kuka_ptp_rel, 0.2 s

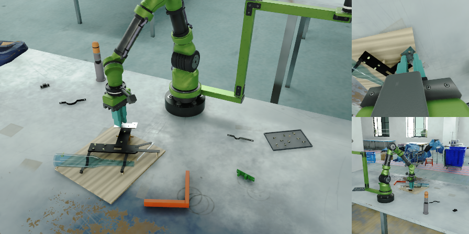R joints 7 14 -23 130 0 43 51, 275 -140 66, 2 2 -100, -98 19 -2, 17. Camera 1054 430 787, -73 -33 -60, -41 91 0

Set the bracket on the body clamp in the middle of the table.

PTP_REL {A1 0.59, A2 1.46, A3 0.57, A4 -0.02, A5 1.49, A6 -1.51, A7 -1.02}
GRIP(11.7)
